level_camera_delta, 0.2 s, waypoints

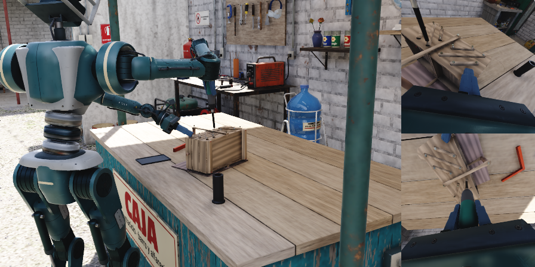R 37 268 1851, 21 97 9, -56 4 82, 32. L -61 431 1747, 86 47 -19, -22 1 -98, 0. Base. Camera 599, -1 24 97, 100 3 0

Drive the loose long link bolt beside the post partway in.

R506499502500500504468 L500501500500500500500 B500500500
